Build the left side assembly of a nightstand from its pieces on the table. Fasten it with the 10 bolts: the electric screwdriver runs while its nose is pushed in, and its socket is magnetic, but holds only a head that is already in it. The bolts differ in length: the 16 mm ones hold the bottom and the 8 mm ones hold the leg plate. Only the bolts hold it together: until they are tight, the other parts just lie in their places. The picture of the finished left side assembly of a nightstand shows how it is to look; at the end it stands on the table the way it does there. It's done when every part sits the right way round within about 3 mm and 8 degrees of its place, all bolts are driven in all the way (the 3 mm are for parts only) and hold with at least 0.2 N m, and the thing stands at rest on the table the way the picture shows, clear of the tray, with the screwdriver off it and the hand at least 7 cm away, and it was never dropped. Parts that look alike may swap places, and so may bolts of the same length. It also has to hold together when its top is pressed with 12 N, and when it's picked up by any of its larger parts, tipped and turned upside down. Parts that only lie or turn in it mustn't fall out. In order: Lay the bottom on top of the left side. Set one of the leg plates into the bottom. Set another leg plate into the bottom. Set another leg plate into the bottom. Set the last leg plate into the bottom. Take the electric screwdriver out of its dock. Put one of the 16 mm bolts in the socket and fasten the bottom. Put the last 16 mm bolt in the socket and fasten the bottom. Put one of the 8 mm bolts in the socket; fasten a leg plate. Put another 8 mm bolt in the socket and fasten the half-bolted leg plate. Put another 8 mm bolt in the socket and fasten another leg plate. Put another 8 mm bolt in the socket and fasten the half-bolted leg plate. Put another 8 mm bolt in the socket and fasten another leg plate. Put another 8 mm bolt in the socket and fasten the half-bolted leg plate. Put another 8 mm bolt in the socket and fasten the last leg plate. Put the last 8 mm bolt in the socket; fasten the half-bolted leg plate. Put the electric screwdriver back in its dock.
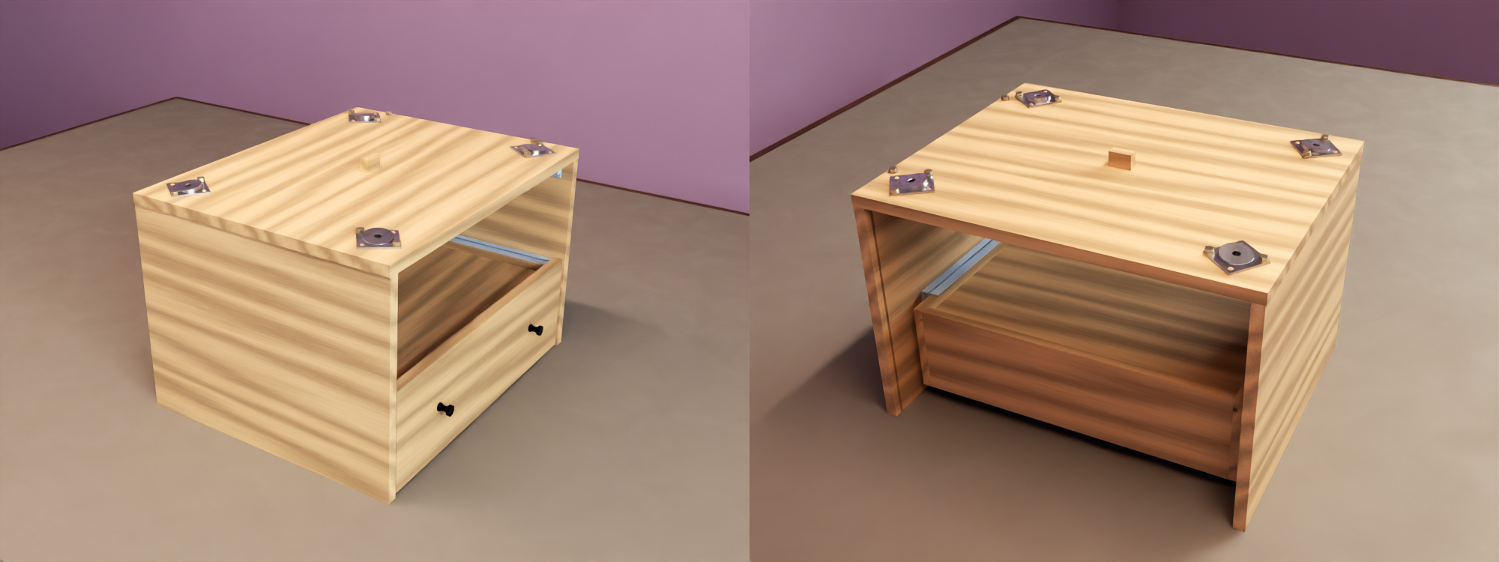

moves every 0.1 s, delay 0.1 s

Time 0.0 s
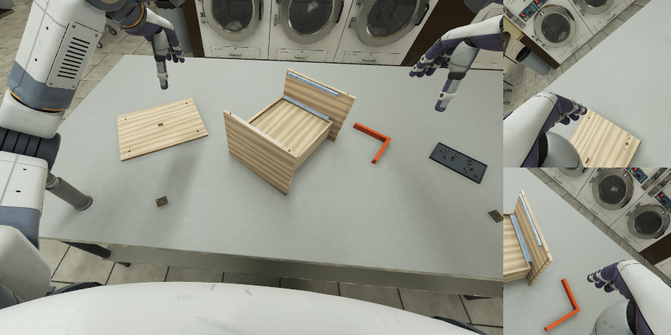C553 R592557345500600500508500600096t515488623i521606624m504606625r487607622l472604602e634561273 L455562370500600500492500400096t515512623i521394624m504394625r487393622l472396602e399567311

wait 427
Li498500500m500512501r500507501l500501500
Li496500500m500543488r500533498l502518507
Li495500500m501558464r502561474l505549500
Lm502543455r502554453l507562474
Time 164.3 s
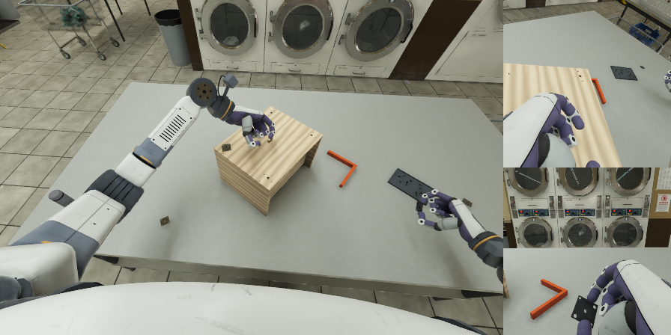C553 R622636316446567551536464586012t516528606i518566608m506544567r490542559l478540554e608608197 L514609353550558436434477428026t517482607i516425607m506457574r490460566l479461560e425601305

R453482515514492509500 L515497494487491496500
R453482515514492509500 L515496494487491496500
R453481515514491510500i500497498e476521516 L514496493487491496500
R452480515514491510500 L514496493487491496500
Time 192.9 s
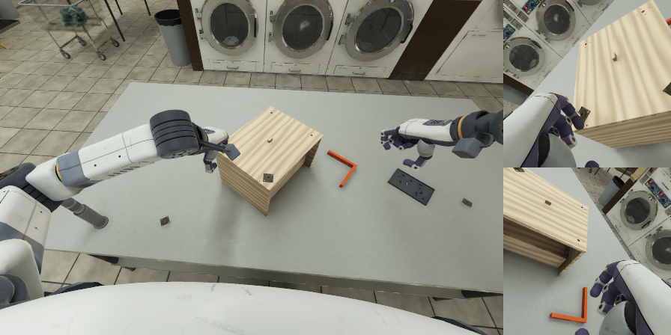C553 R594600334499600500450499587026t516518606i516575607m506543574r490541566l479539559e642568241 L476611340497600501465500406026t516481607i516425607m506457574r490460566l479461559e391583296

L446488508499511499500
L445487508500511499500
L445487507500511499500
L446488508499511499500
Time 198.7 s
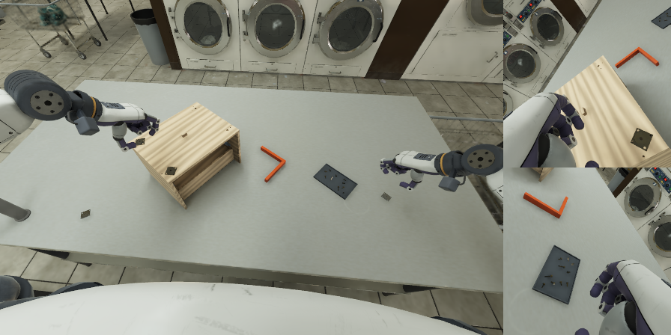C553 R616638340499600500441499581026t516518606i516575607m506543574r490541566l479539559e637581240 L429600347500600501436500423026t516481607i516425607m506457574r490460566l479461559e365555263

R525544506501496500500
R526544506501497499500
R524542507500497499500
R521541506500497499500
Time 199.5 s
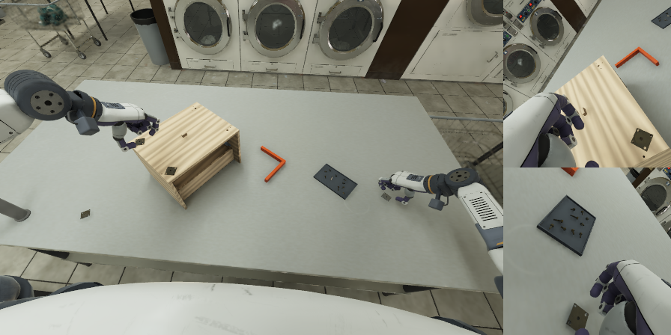C553 R633671344499600500435499576026t516518606i516575607m506543574r490541566l479539559e625598255 L429600347500600501436500423026t516481607i516425607m506457574r490460566l479461559e365555263

R500512500
R500510500
R501506500
hold
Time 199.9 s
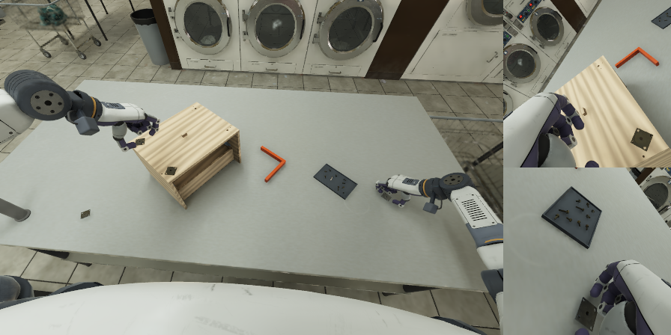C553 R633676344499600500435499576026t516518606i516575607m506543574r490541566l479539559e622600257 L429600347500600501436500423026t516481607i516425607m506457574r490460566l479461559e365555263

R500500500
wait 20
R500501501
R500502501
hold
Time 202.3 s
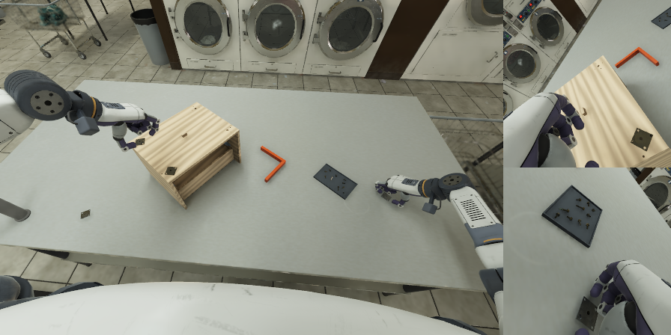C553 R633676344499600500435499576026t516518606i516575607m506543574r490541566l479539559e622601258 L429600347500600501436500423026t516481607i516425607m506457574r490460566l479461559e365556263

R500502500t500504500i500496500
Rt500502500i500498500
Rt500504499i500496499m500500497r500500498l500501498
R500502500t501505499i501495499r500500497
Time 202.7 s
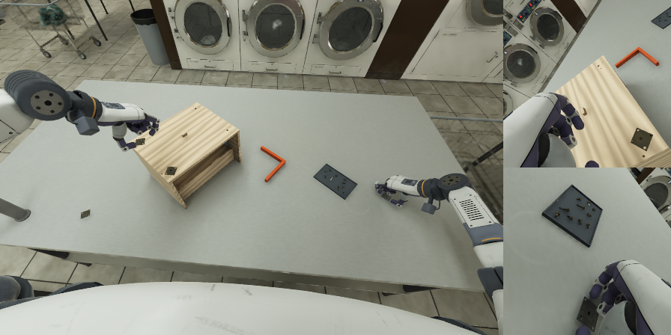C553 R633677344499600500435499576022t516521606i517573607m506543574r490541566l479539559e621601258 L429600347500600501436500423026t516481607i516425607m506457574r490460566l479461559e365555263

R500502500t501505499i501495499m500500497r500500497l501500497
R500502500t501504500i501496500m500500497r500500497l501500498
Rt500503500m500500497r500500497l500500498
R500502500t500501501m500500497r500500497l500500498
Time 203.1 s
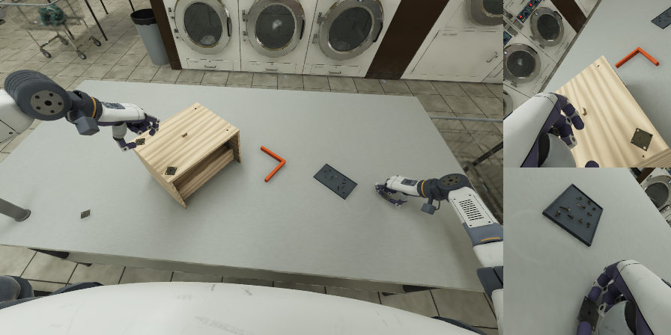C553 R633677344500600500435499576015t517525605i518567606m506544570r490541562l480539556e621601259 L429600347500600501436500423026t516481607i516425607m506457574r490460566l479461559e365556263

Rt500498501i499502501m500500497
R500503500m500500501r500501500l500501500
Rm500500503r500500503l500500502
Rt500502500i500499500
Ri500498500m501500500r499500500l500500501
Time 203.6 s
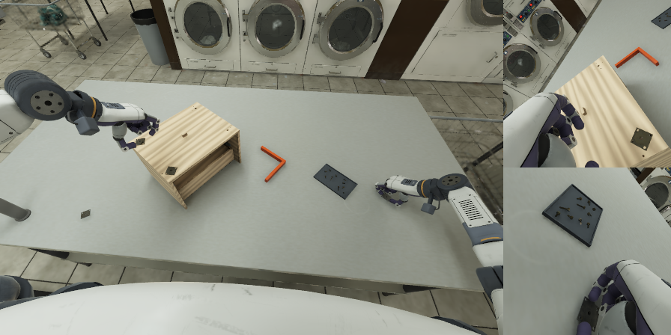C553 R633677344499600501435499576016t517525605i517568606m506543569r490541561l479540555e621601259 L429600347500600501436500423026t516481607i516425607m506457574r490460566l479461559e365556263

Rt500503500m500500498l500501499
Ri500497500r500501498
Rt500503500l500500498
Rm500500499r500500499
Rr500500499
hold
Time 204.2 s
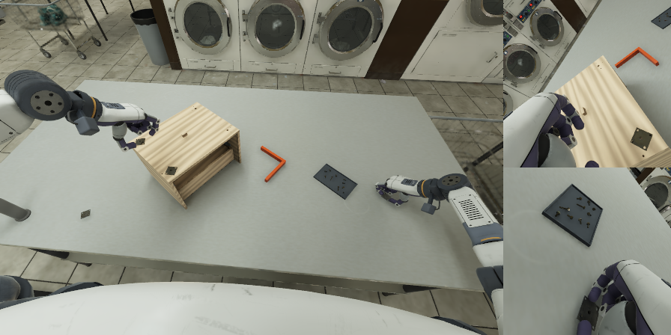C553 R633677344499600501435499576014t517527605i517567607m506544568r490541560l479540554e621601259 L429600347500600501436500423026t516481607i516425607m506457574r490460566l479461559e365556263

R499503500
hold
Re485516502
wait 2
Rt501502500
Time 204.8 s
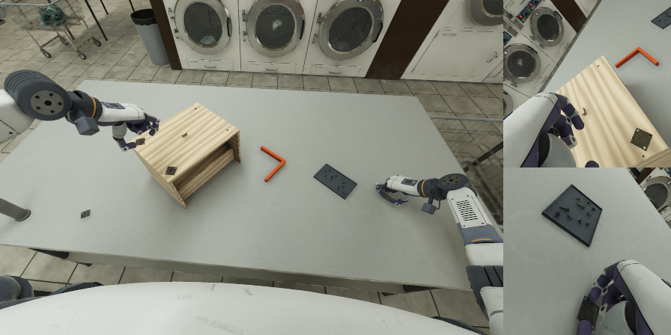C553 R633677345499600501435499576013t517527605i517567607m506544567r490541560l479540554e618605259 L429600347500600501436500423026t516481607i516425607m506457574r490460566l479461559e365556263

hold
hold
hold
hold
hold
hold
hold
hold
hold
hold
hold
hold
hold
hold
hold
hold
hold
Rt500502500
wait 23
L501500501
R499502500m500501499 L505500501498499499500
Rr500501499l500501499 L511500502497499497500
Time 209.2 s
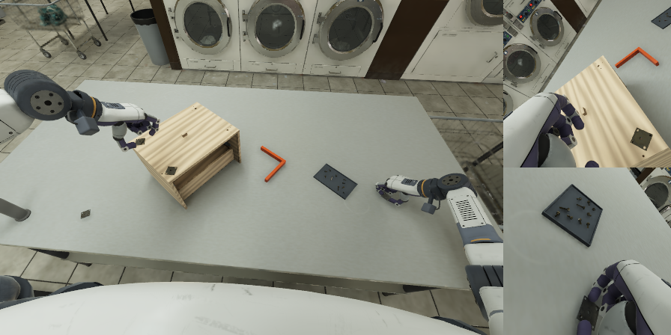C553 R633677344500600501435499576013t517527606i517567607m506544567r490541560l479540554e618605259 L429600347500600501436500423026t516481607i516425607m506457574r490460566l479461559e365556263

R500501500m500500498r500501498 L518500503495498495500
R500499500 L523500503493498493500
R499494500t500501499m500500499 L528499504491497492500
R499487500501500501500t500502499i500497499 L531499504490496491500
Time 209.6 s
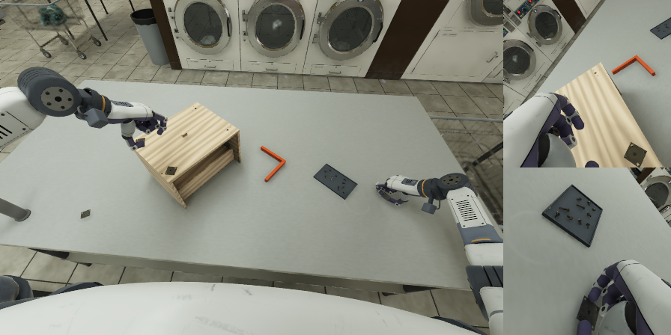C553 R633676344499600500435499576013t517527606i517567607m506544566r490542558l479541553e618604259 L436600347507600494438499422026t516481607i516425607m506457574r490460566l479461559e367560268

R496475500502500502500m500500501 L534499503490496491500
R491467499503500505500r500500501 L535499502490496491500
R482464499505501509500 L536498503490496490500
R473466500508502513500l500500501 L536499504489496490500
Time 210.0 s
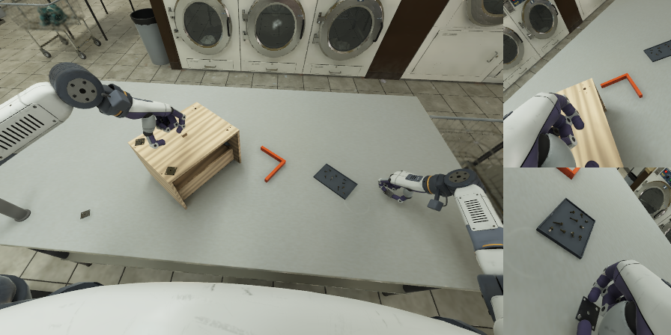C553 R631667344496600503435496576013t517527606i517567607m506544566r490542558l479541553e621603254 L450599348520596480442496419026t516481607i516425607m506457574r490460566l479461559e372567278

R468469500510502515500i500497500 L535500504489496490500
R467471501511502517500 L536500504489496490500
R467471501511502517500m500500501 L536500504489496489500
R467472501510502517500r500499500 L535500504490496490500
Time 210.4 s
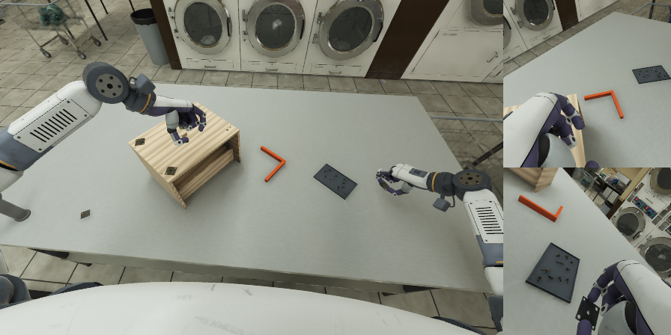C553 R620655345480597514439476576013t517527606i517567608m506544566r490542559l478541554e620606244 L464599349534589469446491417026t516481607i516425607m506457574r490460566l479461559e380574288

R466472501510502517500 L535500503490496490500e517510516
R465473501510502517500 L536499503490496490500
R467473501511502516500 L536499504489496490500
R467472501511502516500e481516490 L536500503489496490500
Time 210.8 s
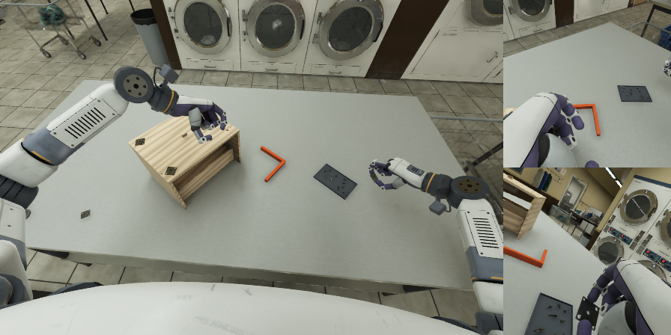C553 R603641346456584531452449572013t517528606i517567608m506544567r490541559l478541554e614613238 L481598351550576457449486415026t516481607i516425607m506457574r490460566l479461559e387579295

R466472502511502517500 L535500503489495490500
R466473502510502517500t500501500 L535500503490495490500
R466473502510502517500 L536500503490496489500
R466473502510502516500i501497498 L536501503490496489500
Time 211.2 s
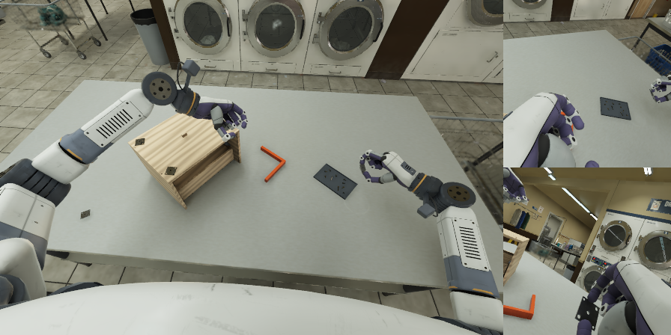C553 R590630347441569542466431564013t517528606i517567608m506544567r490541559l478541554e605620235 L495597352561562451451480415026t516481607i516425607m506457574r490460566l479461559e396585300

R465473501511502516500 L536500502489496490500
R465473501511502516500 L536500502489495490500
R465473501511502517500 L536500502489495490500
R465474501511502517500 L536501502490496490500
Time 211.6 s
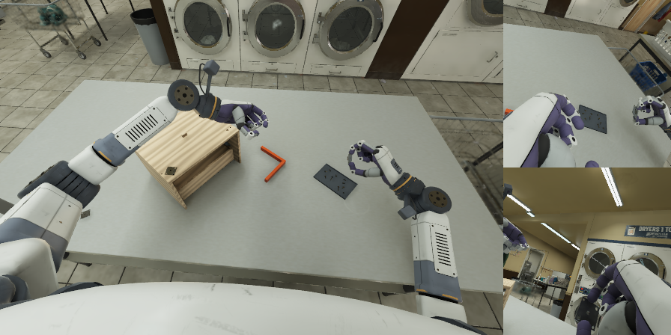C553 R573617348428543554488416552013t517527607i518566607m506544567r490541559l478541554e591627234 L513597353573541446453473416026t516481607i516425607m506457574r490460566l479461559e406591304

R465474502511502516500e466509500 L536501502490496490500e524512505
R465475503510502516500e478505499 L536501501490495490500
R468476502509502515500e478504500 L534501500490496491500
R471479501509502513500 L532501499492497493500
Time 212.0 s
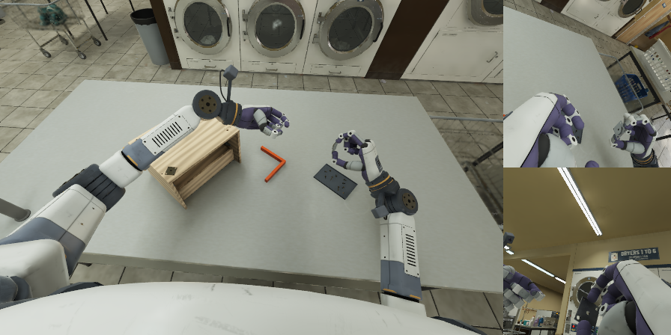C553 R559605349423517561511408539013t517527607i518566607m506544567r490541559l478541554e577631234 L528596353581522446454468418026t516481607i516425607m506457574r490460566l479461559e417597306

R477483501507501510500t501502499 L527500498494497494500
R485489501504501507500 L523501497495497495500
R493495501i500498500 L520502495
Rt500502499 L517501494498499499500
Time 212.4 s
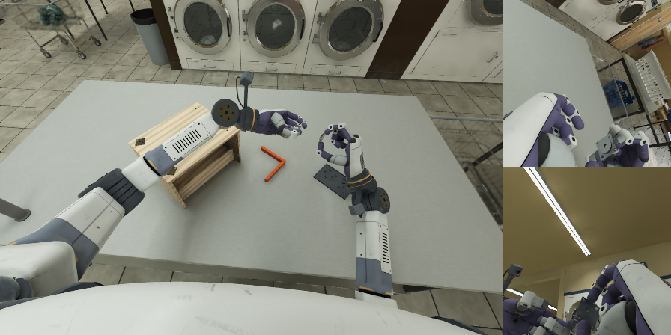C553 R549597349423499564525408529013t517527607i518566607m506544567r490541559l478541554e566633236 L540596353585509447453464419026t516481607i516425607m506457574r490460566l479461559e426601306

L513500494
L510500495
hold
hold
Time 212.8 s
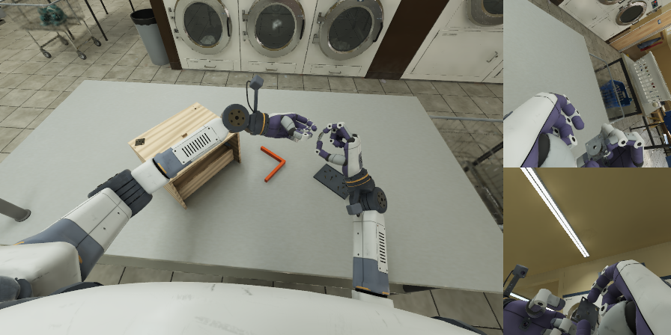C553 R548596350423498564526408529013t517527607i518566608m506544567r490541559l478541554e565633236 L546596350585507448454463420026t516481607i516425607m506457574r490460566l479461559e429602306

hold
hold
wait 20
L501500500500501499500
L502500499499503499500
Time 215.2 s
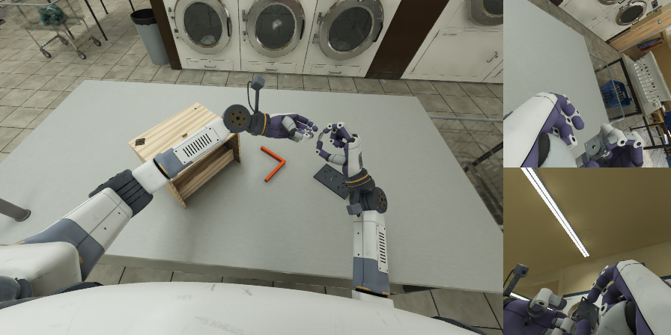C553 R548596350423498564526408529013t517527607i518566608m506544567r490541559l478541554e565633236 L546596350585507448454463420026t516481607i516425607m506457574r490460566l479461559e429602306

L504501499498506499500
L505501499498509499500
L506501499498509499500
Rt499502499 L507500497498506499500
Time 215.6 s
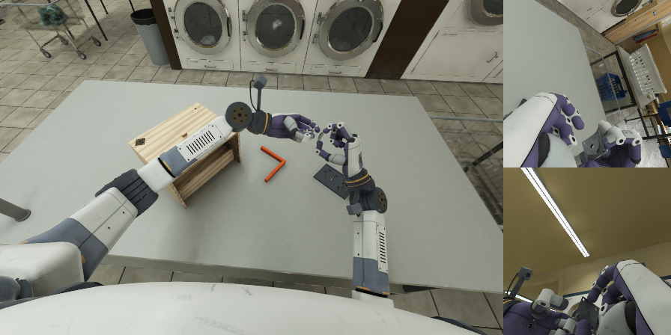C553 R548596350423498564526408529013t517527607i518566608m506544567r490541559l478541554e565633236 L547597350581505441447462424026t516481607i516425607m506457574r490460566l479461559e433602307

L507500495499503499500
L507500494
Rt500502499 L505501495
hold
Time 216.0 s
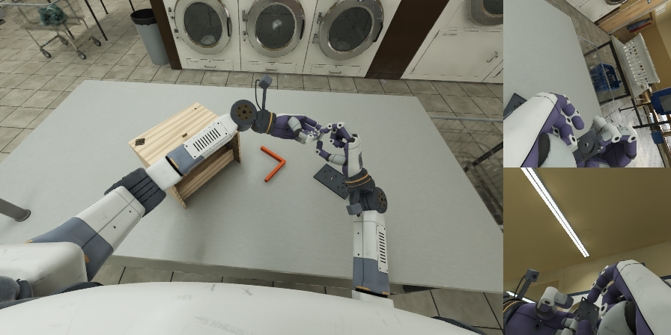C553 R548596350423498564526408529013t516527606i518566608m506544567r490541559l478541554e565633236 L550597348577503436442461428026t516481607i516425607m506457574r490460566l479461559e437602308

hold
Lt501498499i500502500
L500500500m500500499r500500499
Lt501495499i501504499m500500497r500500497l500500498
Li500504499
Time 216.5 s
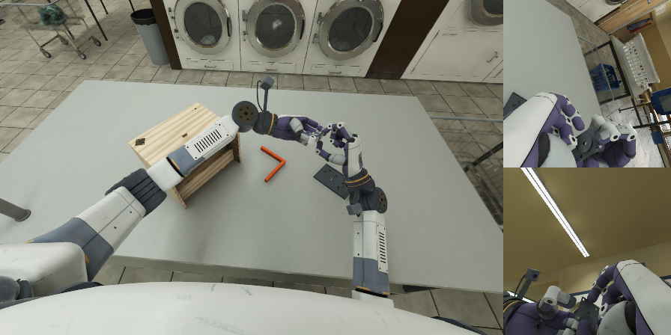C553 R548596350423498564526408529013t516527606i518566608m506544567r490541559l478541554e565633236 L551597347577502436442461428024t516480606i516426607m506457574r490460566l479461559e437602307

Li500502500m500500497r500500497l500500497
Lt500498500i500502500m500500497r500500497
Lt500497500i500503500m500500497r500500497l501499498
Lm500500497r500500497l501499498
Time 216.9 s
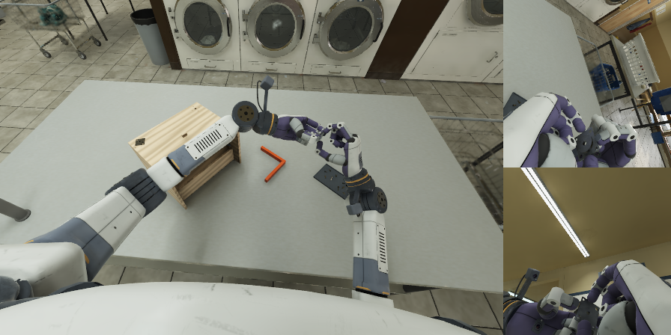C553 R548596350423498564526408529013t516527606i518566608m506544567r490541559l478541554e565633236 L551597347577503436442461428017t517476606i517430607m506457570r490460561l479460556e437602308

Lt500497500i500503500m500500497r500500497l500499498
Lt500497500i500503500m500500497r500499498l500500498
Lm500500497r500499498l500500498
Lt501497499m500499498l500499498
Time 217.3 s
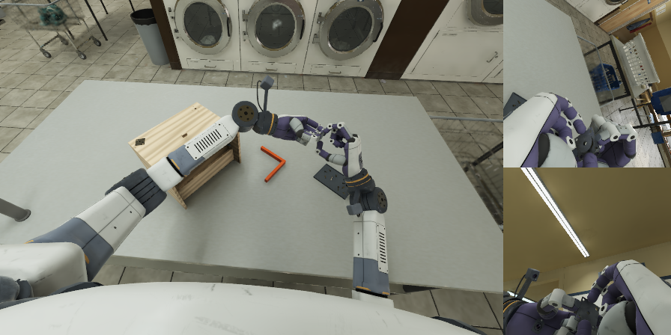C553 R548596350423498564526408529013t516527606i518566608m506544567r490541559l478541554e565633236 L551597347577503437442461428014t517473606i517432607m506457566r490459558l479460553e437602308

Li501503499r499499499
Li501504499
Ll500500501
Lt500497500m500500501
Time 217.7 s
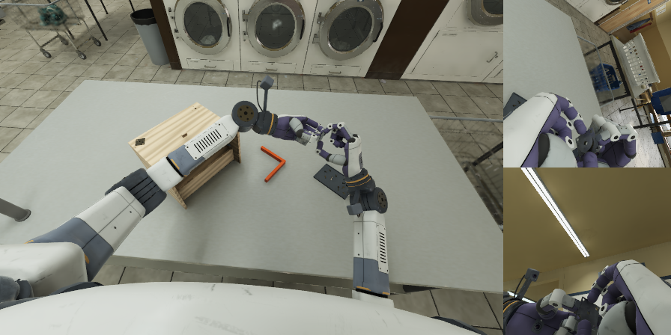C553 R549596349423498564526408529012t516528606i517566608m506544567r490541559l478541554e565633236 L551597347577503437442461428013t517473605i518433607m506456564r490458557l479458552e437602308

hold
L501500500500501500500
hold
Ri500497499 Li500503499
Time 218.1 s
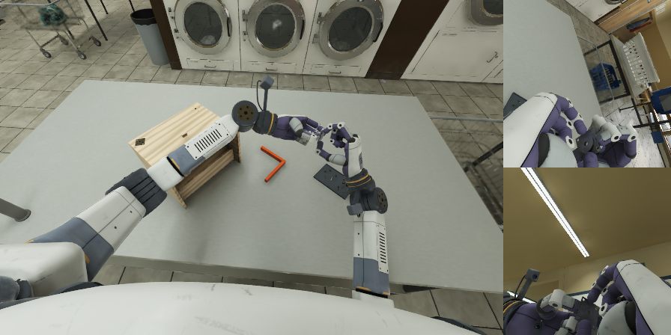C553 R549596349423498564526408529012t516528606i517566608m506544567r490541559l478541554e565633236 L551597347577503436442461428013t517473606i518433607m506456565r490458557l478459553e437602308

hold
Rt501501500
hold
Ri500498499
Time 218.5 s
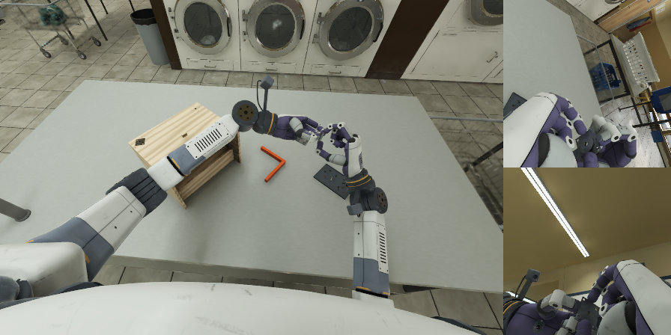C553 R549596349423498564526408529013t517527606i517566608m506544567r490541559l478541554e565633236 L551597348577503436442461429013t517473606i517433607m506456565r490458557l478459553e437602308

Ri500499500
R499500500t500499500i500501500
Rt499496500i499504500 Lr500500501
Rt499494500i499506500 Lt500498499i500502499
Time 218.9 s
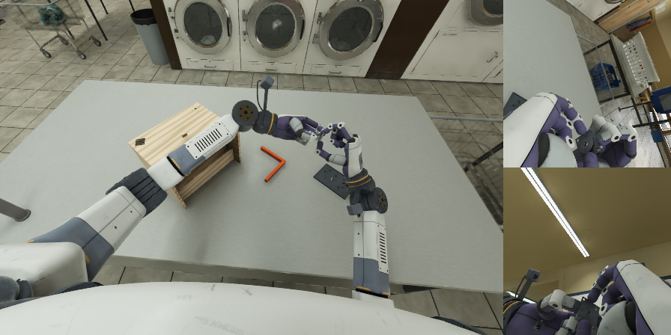C553 R549596349423498564526408529013t517527606i517567607m506544567r490541559l478541554e565633236 L551597347577503436442461429013t517472606i517434607m506456565r490458557l478459553e437602308

Rt499491501i499510500m500500503r500500502l500499502 Lm500500501
Rt500494500i499506500m500500505r500500503l500499504 Ll500501501
Rm500500505r500500504 Lr500500501
Rm500500504l501499503 Lm500500501
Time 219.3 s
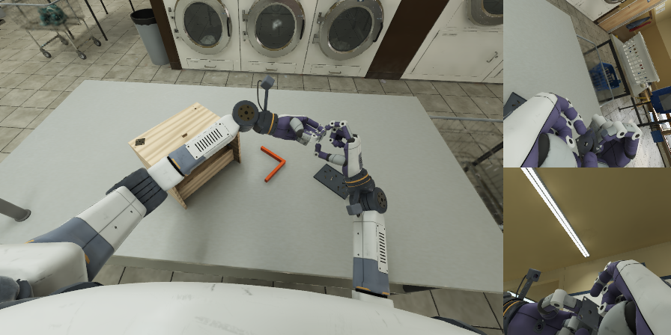C553 R548596349423498564526408529027t516518607i516576608m506544571r490541562l478540557e565633236 L551597347577503436442461429013t517472606i517433607m506456566r490458558l478459553e437602308

Rr500500502l501499502 Li500502500
Rr500499503
Rr500500502l500500501
Rr500499501
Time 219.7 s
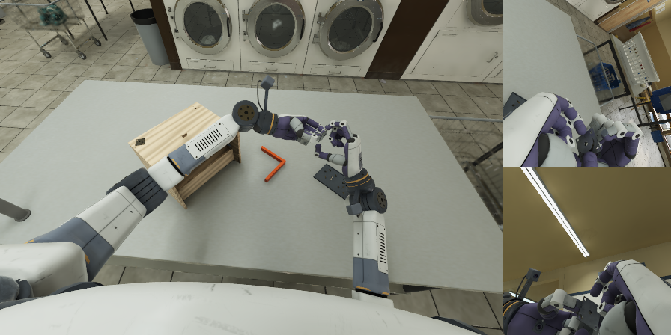C553 R548596349423498564526408529027t516518606i516576608m506544574r490541565l479539559e565633236 L551597347577503436442461429012t517472606i517433608m506456567r490458559l478460554e437602308

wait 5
Lt500499500
hold
hold
hold
Li500502499
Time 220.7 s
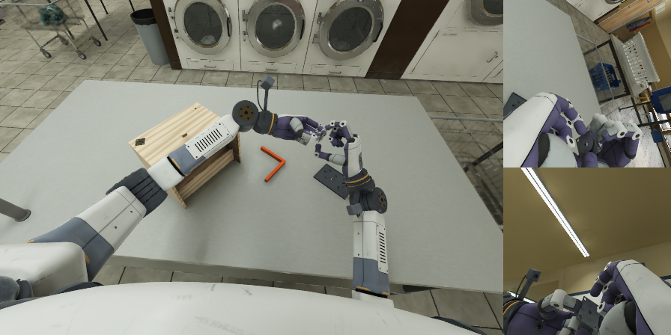C553 R548596349423498564526408529027t516518606i516576608m506544574r490540566l479539560e565633236 L551597347577503436442461429013t517472606i517434608m506456567r490458559l478460554e437602308

hold
hold
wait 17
R502500498 L498500501
R507500495 L493500505
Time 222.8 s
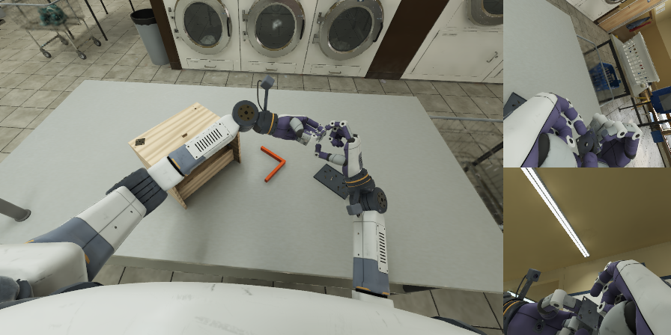C553 R548596349423498564526408529027t516518606i516576608m506544574r490540566l479539560e565633236 L551597347577503436442461429013t517472606i517434607m506456567r490458559l478460554e437602308

R513500490500500499500 L486500511501499502500
R519500485498500497500e519498485 L476502518504499506500
R522500483496499494500 L467504523507499510500
R521500487493499491500 L462504526509499513500
